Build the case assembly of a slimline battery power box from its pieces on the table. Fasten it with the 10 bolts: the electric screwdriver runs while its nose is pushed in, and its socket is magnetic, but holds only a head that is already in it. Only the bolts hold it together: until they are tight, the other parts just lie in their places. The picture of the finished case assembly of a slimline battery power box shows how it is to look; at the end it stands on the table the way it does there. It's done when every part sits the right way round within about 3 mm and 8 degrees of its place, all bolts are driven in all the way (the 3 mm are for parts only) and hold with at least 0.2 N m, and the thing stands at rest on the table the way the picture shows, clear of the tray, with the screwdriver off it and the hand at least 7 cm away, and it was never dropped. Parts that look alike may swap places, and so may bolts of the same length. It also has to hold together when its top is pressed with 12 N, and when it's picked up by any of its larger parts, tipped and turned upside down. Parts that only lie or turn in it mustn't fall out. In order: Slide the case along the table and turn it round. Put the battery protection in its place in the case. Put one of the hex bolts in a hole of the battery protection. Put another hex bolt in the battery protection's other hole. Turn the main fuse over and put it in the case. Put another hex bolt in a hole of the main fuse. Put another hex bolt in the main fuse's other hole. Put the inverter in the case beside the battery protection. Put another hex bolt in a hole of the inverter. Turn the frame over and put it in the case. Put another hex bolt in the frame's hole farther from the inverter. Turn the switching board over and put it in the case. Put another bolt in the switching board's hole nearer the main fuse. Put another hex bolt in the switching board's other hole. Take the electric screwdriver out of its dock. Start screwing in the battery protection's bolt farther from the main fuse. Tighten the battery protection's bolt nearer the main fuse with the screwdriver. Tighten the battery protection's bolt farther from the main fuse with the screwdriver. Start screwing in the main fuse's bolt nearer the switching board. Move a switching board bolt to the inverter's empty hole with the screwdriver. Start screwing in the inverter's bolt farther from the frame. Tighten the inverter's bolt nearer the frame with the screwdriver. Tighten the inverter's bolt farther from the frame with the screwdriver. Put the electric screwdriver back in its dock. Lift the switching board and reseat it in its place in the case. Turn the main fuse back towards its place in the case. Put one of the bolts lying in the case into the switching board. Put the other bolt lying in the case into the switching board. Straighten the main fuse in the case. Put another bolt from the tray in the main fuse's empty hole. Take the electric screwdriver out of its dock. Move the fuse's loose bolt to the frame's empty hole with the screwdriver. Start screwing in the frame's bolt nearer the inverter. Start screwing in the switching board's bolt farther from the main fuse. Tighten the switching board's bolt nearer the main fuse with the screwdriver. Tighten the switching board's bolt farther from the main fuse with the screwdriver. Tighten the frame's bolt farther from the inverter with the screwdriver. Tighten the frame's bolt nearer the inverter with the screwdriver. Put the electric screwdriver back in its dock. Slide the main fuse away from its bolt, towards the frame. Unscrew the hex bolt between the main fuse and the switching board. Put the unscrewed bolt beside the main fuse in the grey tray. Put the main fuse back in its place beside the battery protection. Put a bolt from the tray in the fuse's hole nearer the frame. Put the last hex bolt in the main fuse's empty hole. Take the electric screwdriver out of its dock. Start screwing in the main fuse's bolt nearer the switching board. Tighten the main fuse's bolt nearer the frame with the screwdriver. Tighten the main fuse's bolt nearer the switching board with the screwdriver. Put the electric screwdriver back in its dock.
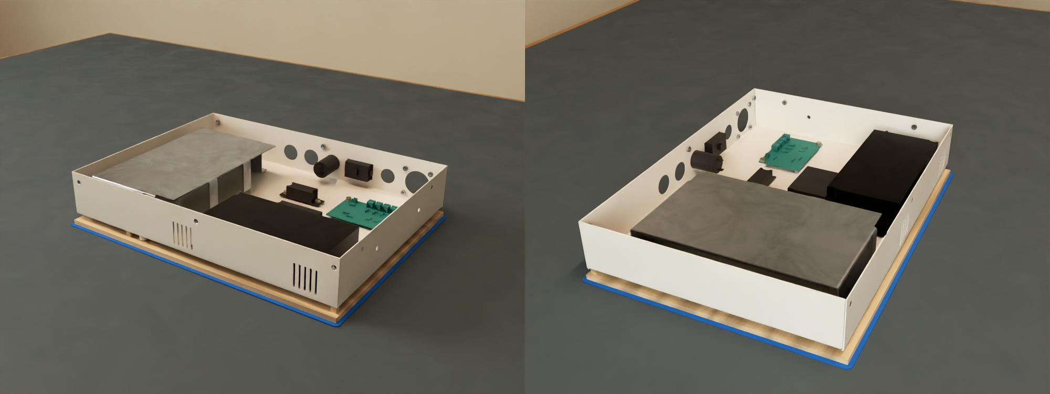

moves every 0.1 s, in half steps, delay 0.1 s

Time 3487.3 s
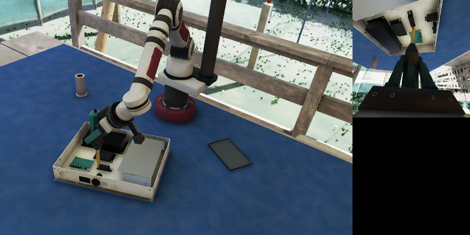C536 R453661439446578532449500414034

hold
hold
hold
hold
hold
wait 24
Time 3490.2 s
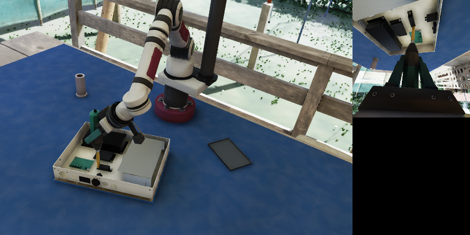C536 R453661439446578532449500414034

hold
hold
hold
hold
hold
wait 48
